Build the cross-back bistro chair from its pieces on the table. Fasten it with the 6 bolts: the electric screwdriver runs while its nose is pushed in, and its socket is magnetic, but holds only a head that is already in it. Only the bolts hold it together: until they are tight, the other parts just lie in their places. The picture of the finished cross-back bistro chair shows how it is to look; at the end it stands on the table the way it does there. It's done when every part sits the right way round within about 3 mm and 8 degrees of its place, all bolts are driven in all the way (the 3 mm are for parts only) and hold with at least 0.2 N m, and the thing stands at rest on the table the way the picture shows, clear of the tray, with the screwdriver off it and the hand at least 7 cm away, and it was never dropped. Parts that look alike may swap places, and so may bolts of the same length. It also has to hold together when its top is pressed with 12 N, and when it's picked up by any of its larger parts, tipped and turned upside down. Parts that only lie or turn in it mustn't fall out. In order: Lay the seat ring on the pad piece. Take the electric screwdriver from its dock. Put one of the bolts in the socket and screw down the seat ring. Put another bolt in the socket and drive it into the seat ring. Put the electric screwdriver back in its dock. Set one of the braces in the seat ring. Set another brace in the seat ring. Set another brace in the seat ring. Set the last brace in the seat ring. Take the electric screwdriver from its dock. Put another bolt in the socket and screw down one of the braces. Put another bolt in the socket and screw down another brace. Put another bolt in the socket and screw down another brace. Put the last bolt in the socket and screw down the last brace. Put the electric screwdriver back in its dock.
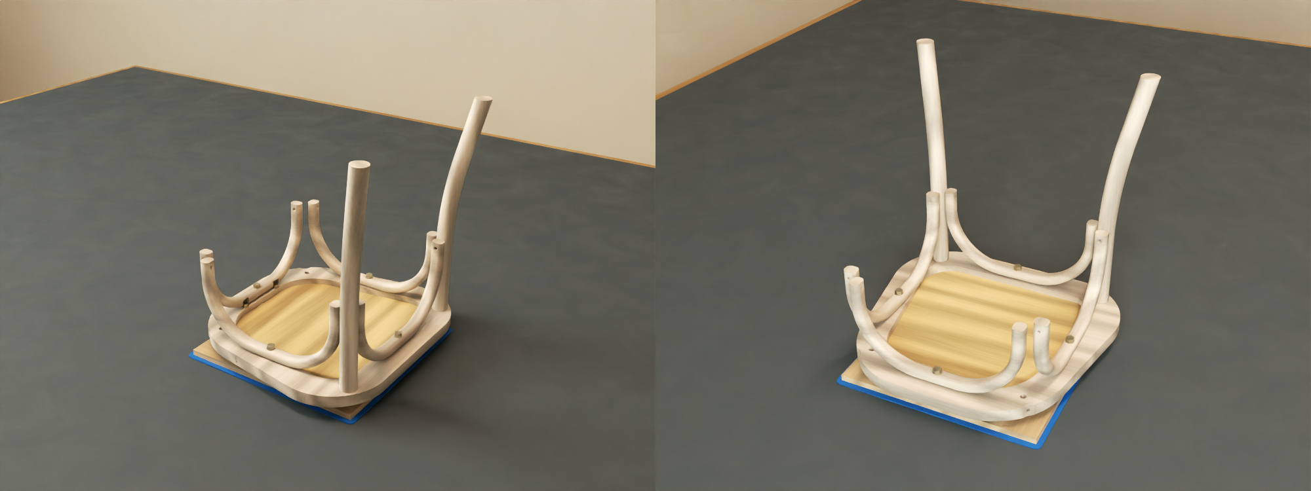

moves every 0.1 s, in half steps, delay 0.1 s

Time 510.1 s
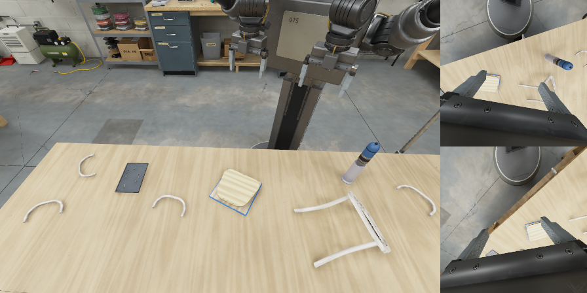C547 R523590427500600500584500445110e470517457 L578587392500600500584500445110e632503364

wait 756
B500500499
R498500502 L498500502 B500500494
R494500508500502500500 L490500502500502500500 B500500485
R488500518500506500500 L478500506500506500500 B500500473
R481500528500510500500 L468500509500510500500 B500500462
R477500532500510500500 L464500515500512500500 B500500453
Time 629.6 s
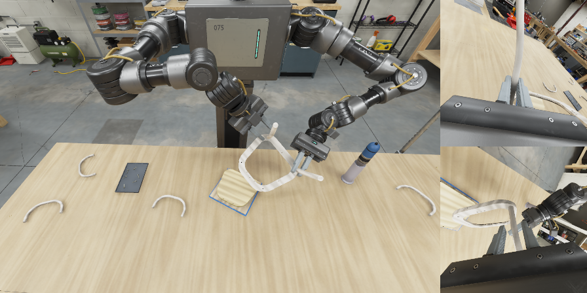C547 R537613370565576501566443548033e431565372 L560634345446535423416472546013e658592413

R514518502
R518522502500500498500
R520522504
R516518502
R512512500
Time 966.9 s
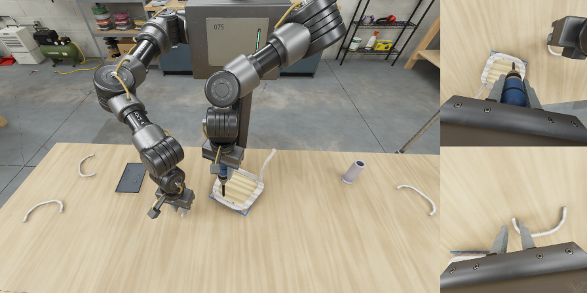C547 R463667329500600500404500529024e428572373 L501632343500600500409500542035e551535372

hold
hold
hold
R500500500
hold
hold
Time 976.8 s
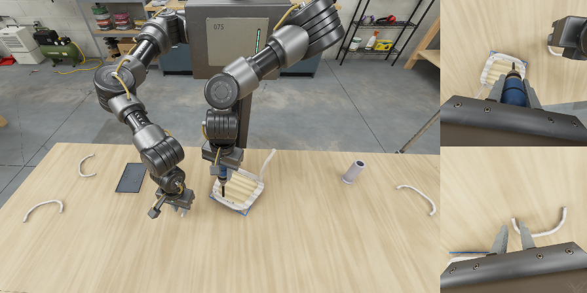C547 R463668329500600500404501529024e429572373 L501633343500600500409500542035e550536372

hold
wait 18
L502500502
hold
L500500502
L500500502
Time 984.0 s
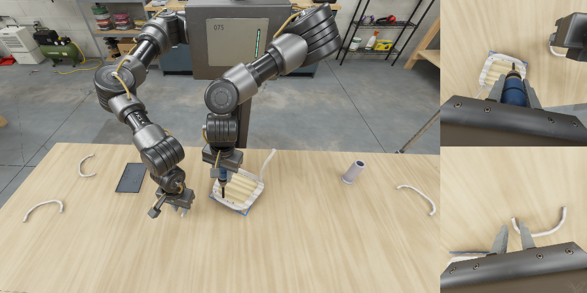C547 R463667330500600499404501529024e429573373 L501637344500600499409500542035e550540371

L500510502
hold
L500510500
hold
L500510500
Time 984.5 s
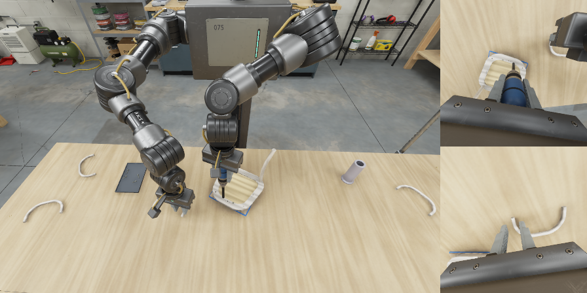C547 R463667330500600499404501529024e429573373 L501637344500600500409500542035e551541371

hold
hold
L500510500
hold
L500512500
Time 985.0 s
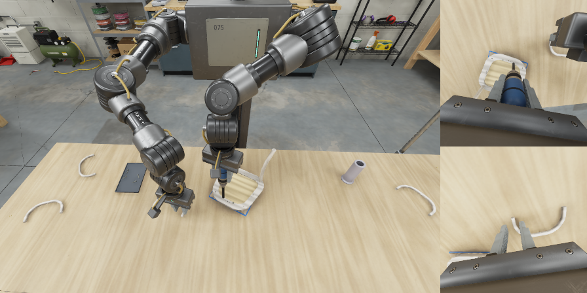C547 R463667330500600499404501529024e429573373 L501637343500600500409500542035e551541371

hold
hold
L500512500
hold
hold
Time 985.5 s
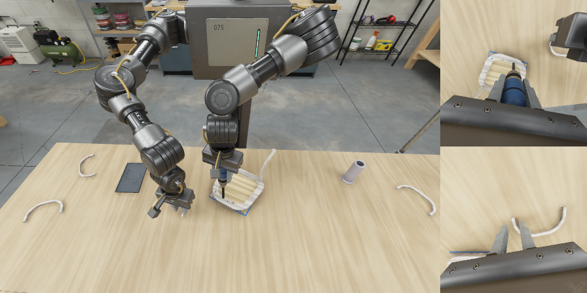C547 R463667330500600499404501529024e429573373 L501637343500600500409500542035e551541371

L500512500
hold
hold
hold
hold
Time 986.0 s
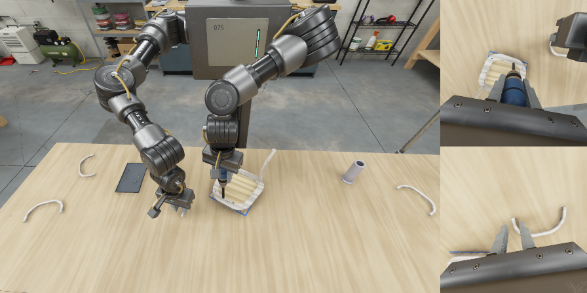C547 R463667330500600499404501529024e429573373 L501637343500600500409500542035e551541371

hold
hold
hold
hold
hold
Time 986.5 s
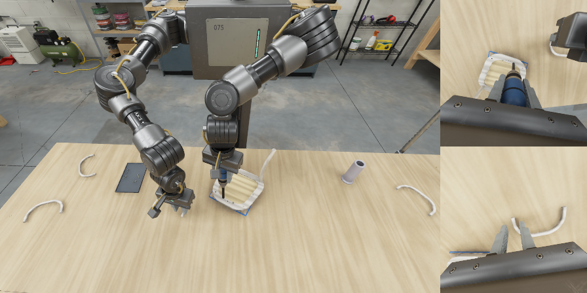C547 R463667330500600499404501529024e429573373 L501638343500600500409500542035e551541371

L500510500
hold
hold
hold
L500510502
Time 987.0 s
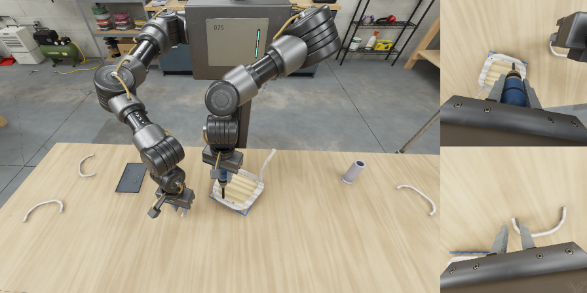C547 R463667330500600499404501529024e429573373 L501638343500600500409500542035e551541371

hold
hold
hold
hold
L500510502
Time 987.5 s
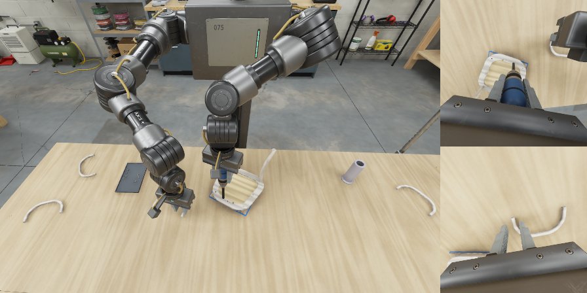C547 R463667330500600499404501529024e429573373 L501638344500600499409500542035e551541371

hold
hold
hold
hold
hold
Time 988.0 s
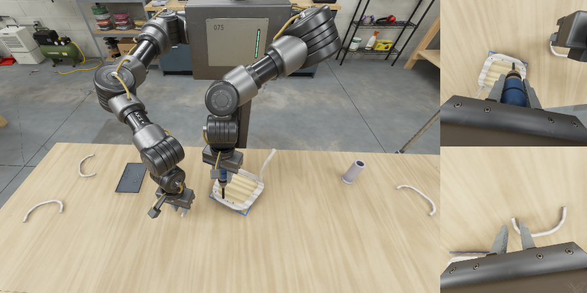C547 R463667330500600499404501529024e429573373 L501638344500600499409500542035e551541371

hold
hold
hold
hold
hold
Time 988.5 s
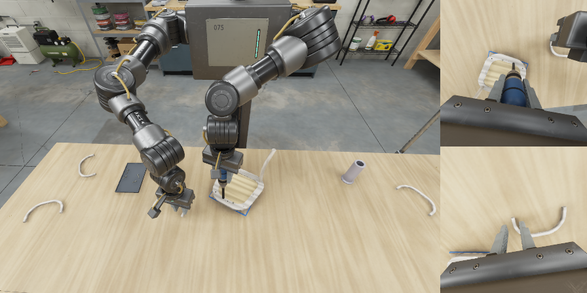C547 R463667330500600499404501529024e429573373 L501638344500600499409500542035e551541371

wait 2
L500502502
L500468502
L500434500
L500438500
L500466502
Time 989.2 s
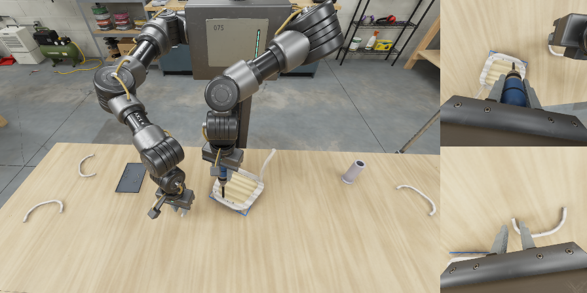C547 R463668329500600500404500529024e429573373 L501631343500600500409500542035e552535372

hold
hold
hold
hold
hold
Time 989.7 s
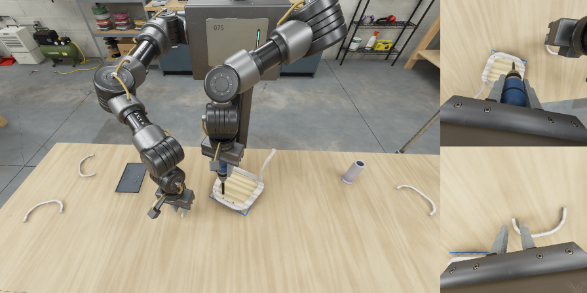C547 R463668329500600500404501529024e429573373 L501629343500600500409500542035e552535372

hold
hold
hold
hold
hold
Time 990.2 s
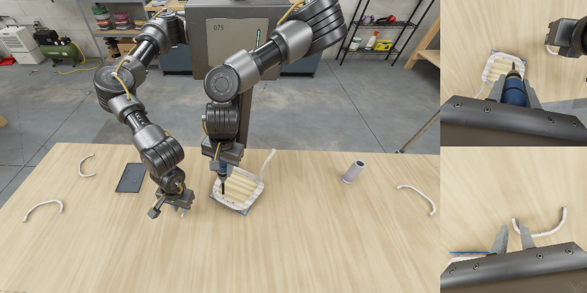C547 R463668329500600500404501529024e429573373 L501629344500600500409500542035e552535372

hold
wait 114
L504496502
L512490502500498500500
L528482505500496500500
L552472509500492500500
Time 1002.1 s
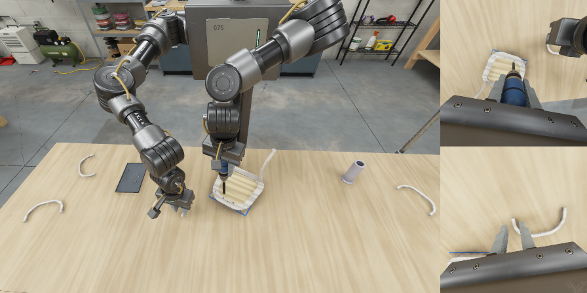C547 R463668329500600500404501529024e429573373 L503628344500600500409500541035e554534372

L574462513500490500500
L592452516500488500500
L602448518502486500500
L602452520502486500500
L600458522502486500500
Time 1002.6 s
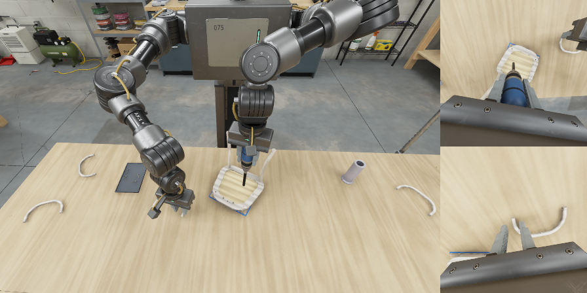C547 R463668329500600500404500529024e429573373 L524618348500600500405500532035e577525371

L600466520500482500500
L604476520500480500500e600478520
L606488520500478498500
L608494522502478498500
L612498522502478500500
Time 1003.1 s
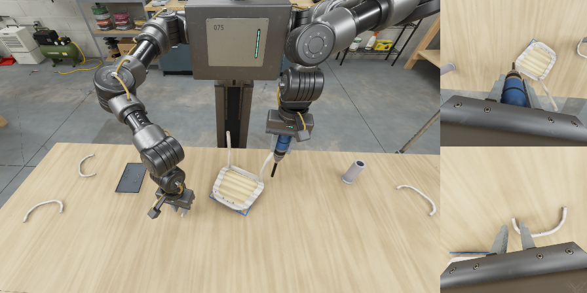C547 R463668329500600500404501529024e429573373 L549613353500600500401500516035e602521376

L616498520500476500500e607500538
L618498522500476500500
L616498522500476500500
L612498524502476500500
L608498524502476498500e587508556
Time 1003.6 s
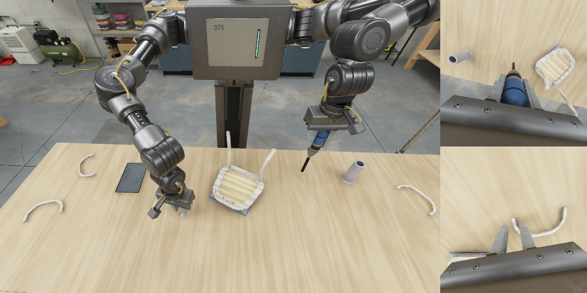C547 R463668329500600500404500529024e429573373 L577613358499600500400499496035e628523387

L610498524500478498500
L610500524500478498500
L610498524500480500500
L608496522500482500500e573518567
L614496522500482500500
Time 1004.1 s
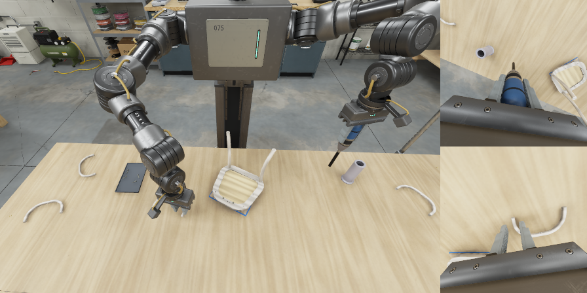C547 R463668329500600500404500529024e429573373 L604613363499600500402499478035e648527403

L610496522500484498500
L604496522500486498500
L588496518500488498500e539520555
L564496509500490500500
L542496505
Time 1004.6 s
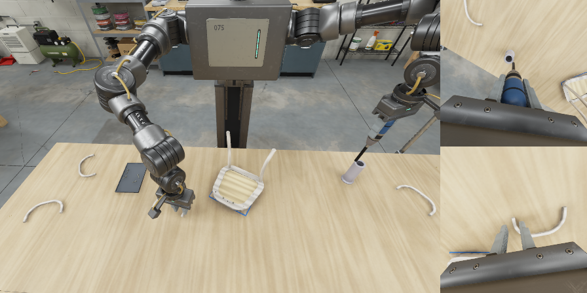C547 R464668330500600500404500529024e428573373 L627613368499600500406499467035e660533418

L520494500
hold
hold
hold
hold
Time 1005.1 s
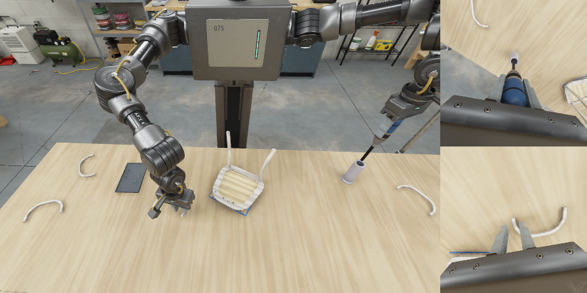C547 R463668329500600500404500529024e428573373 L630612368500600500406500466035e661534419

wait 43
L500502500
L498512498
L498530496
L496552494
L496572494
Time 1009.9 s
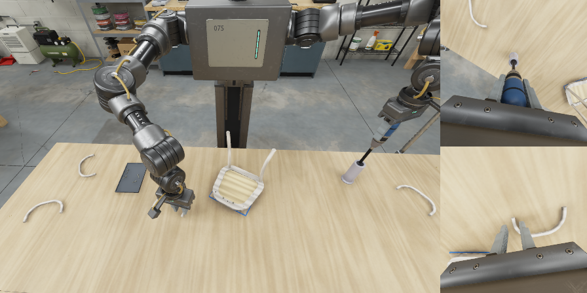C547 R463668330500600500404500529024e428573373 L629618367500600500406500466035e661536417

L498588494e498530476
L498588496
L498576496e500540482
L498560500
L500538502
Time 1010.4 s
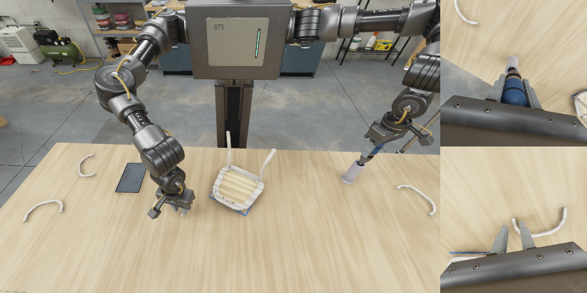C547 R463668329500600500404500529024e429573373 L629638366500600500406500466035e661545412

L500522502
L500520502e502518498
L500522502
L502522504e504522500
hold
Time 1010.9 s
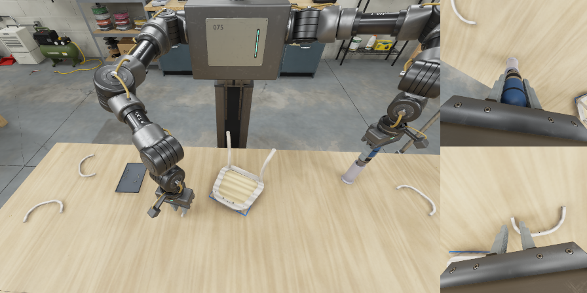C547 R463667330501600499404501529024e429573373 L629639366500600499406500466035e661548412

hold
hold
hold
hold
hold
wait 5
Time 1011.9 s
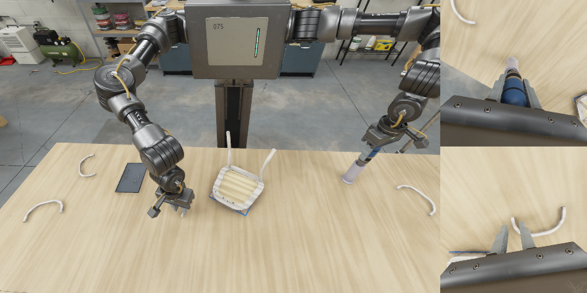C547 R463667330501600499404501529024e429572373 L629639366500600499406499466035e662548412

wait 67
L502520504
L502516504
L504512504
L504506506
L504500506
L504494504
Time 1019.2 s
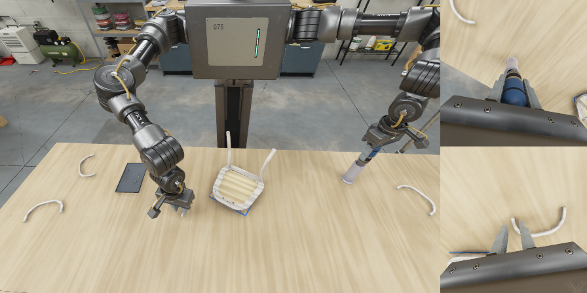C547 R463668330500600500404501529024e429572373 L629639366499600499406499466035e662548413

L502490502
L498488500
L498492502
hold
hold
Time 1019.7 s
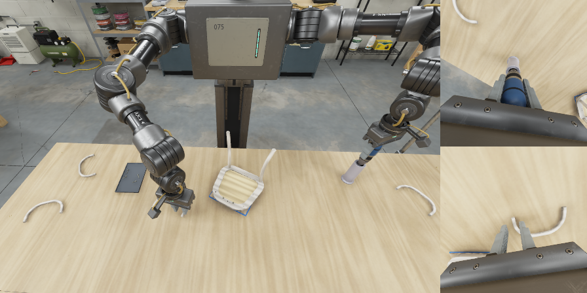C547 R463667329500600500404501529024e429572373 L629638367500600500406500466035e662548413

hold
hold
hold
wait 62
L500500500
L500504502
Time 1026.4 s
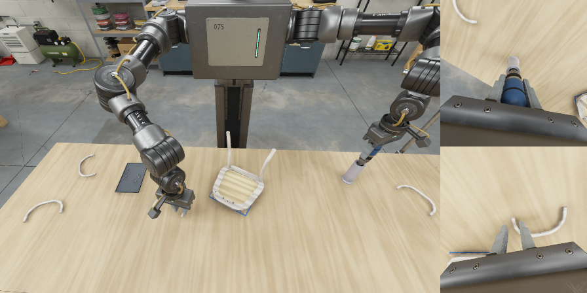C547 R463668329500600500404500529024e429572373 L629638367500600500406500466035e662548413

L500506502
L498508502
L498508502
L498508502
L500506500
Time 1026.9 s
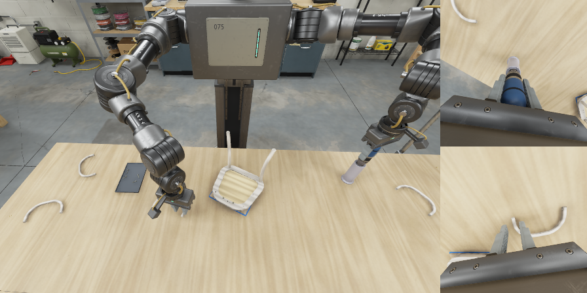C547 R463668329500600500404500529024e429572373 L629640367500600500406500466035e662549413

L500504500
L500504500
hold
hold
hold
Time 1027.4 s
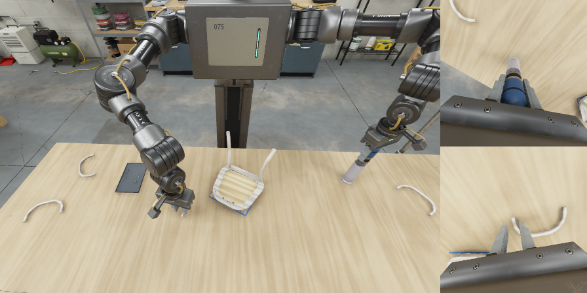C547 R463668330500600500404500529024e429572373 L629642367500600500406500466035e662549413

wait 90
L498500500500498500529
R500508500
R500518500
R500532500
R502538498
R502536498 L500494500
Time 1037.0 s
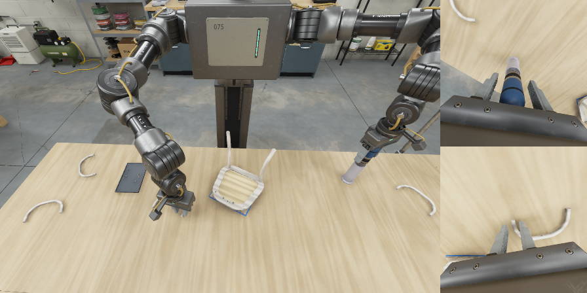C547 R463673329500600500404500529024e430576373 L629642367500600500406500465064e662549412

R502528498 L500486500
R500516500500500502500 L500470500
R500508500 L498458502
R500502500500500500500 L500442500
R498502500500500500475 L500434500
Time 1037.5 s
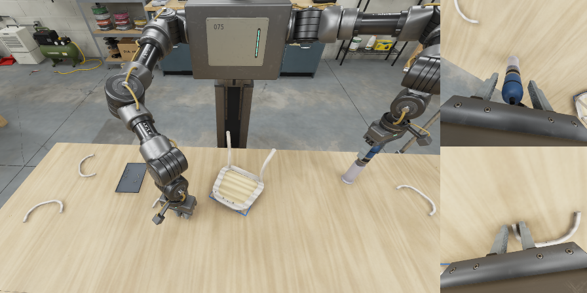C547 R464677329500600500404500529024e433579373 L629635367500600500406500465064e662548414

L496432498500502500500
L488438498e490460502
L466446491502506502500
L442450485504510504500e467448469
L414454480506516506500
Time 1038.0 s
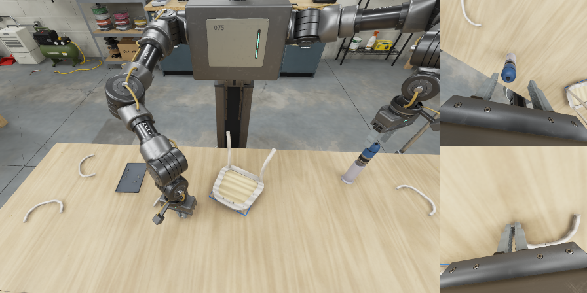C547 R464677329500600500404500529007e432579373 L623619365498600500405498469064e659538413

R500500500 L398456478504520506500
L392462476504522508500
L396468476504520508500
L394478478506522510500e439472445
L388488480506526512466
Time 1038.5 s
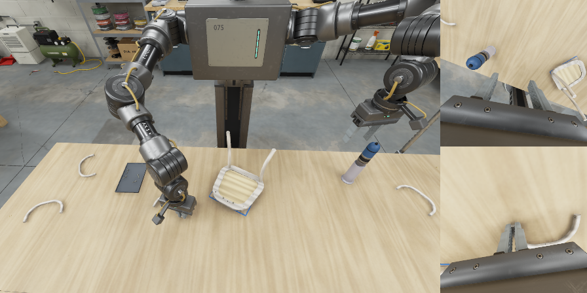C547 R464677329500600500404500529007e433579373 L599611360493600505401494486064e645529399

L388496480504528512500
L392500478504528514500
L392500476504530514500
L391498472504530516500e427496449
L386498474502532516500
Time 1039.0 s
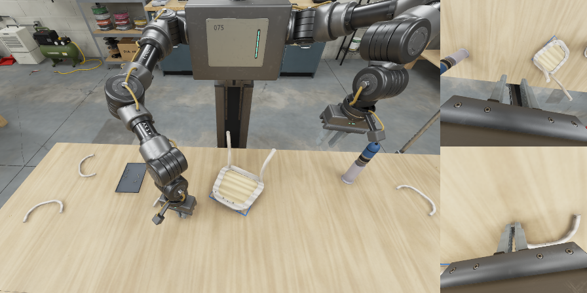C547 R464677329500600500404500529007e433579373 L572610354484598512402483510030e629527385

L382500476502532516500
L386500480502530516500
L394502482502528516500
L394502480500528516500
L388502478500528518500
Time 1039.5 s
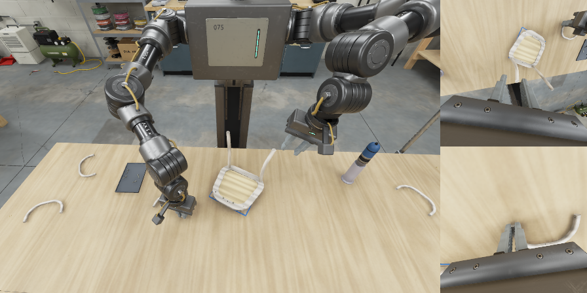C547 R464677329500600500404500529007e433579373 L545610349475595519411470534030e610529375

L388506478500526516500
L390510478498522516500
L388518480498520514500
L386520480498520514500
L392520482498518512500
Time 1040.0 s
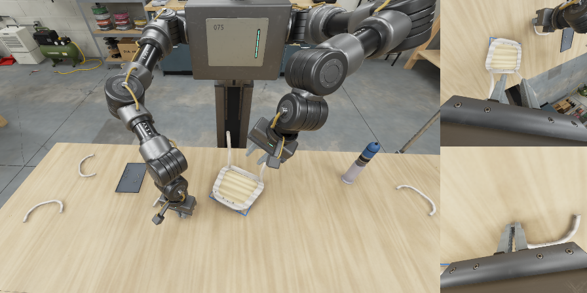C547 R464677329500600500404500529007e433579373 L517613343468592524424460551030e587535368

L406516480498516510500
L430512483498512508500
L452508487498508506500
L478506494
hold
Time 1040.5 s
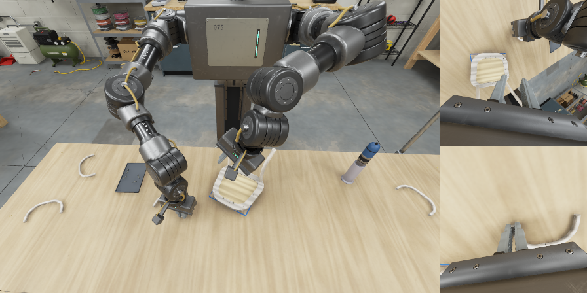C547 R464677329500600500404500529007e433579373 L501616340465590526431456558030e571539367

hold
hold
L500498500
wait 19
R500496500
R500490500
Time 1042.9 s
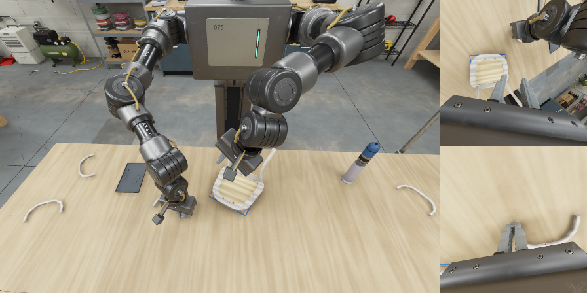C547 R464677329500600500404500529007e433579373 L501616340465590526431457558030e571539367

R504478502498498498500
R512460506494492494500
R524444512488482488500
R540434523480470480500
R553432531472460475500e412462524
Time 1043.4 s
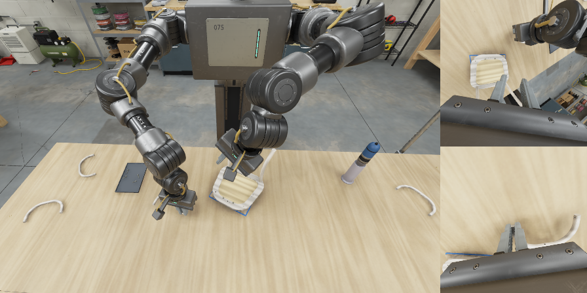C547 R467669331505600495402506521007e423573375 L502616340465590526431456558030e571539367

R565428537463452471500 Le500494502
R571424541457448469500
R575418543451446471500
R573418545447448473500
R573418543442450477500
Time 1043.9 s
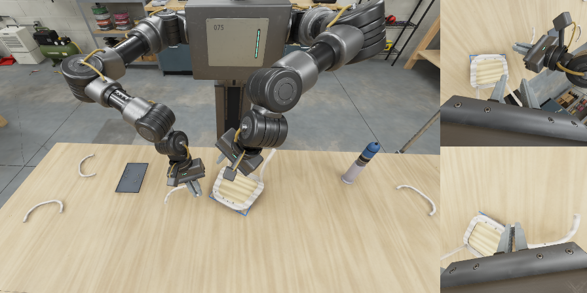C547 R483650340534589469407527474007e403568382 L501616340465590526431457558030e571538367

R571418541440454479500 L494508502
R571418539438458483500 L476524506
R569418539438464485500 L460540511
R567422537438468489500 L450546511
R557432535444474491500 L456540509
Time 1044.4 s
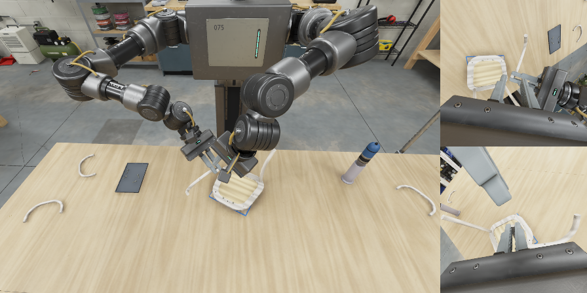C547 R500630350560561448428515433007e394575389 L496621341465590526431456558030e566543367

R543450527456480493500 L474524505
R528468519472488495500
R514486508
hold
R502500498498500500500
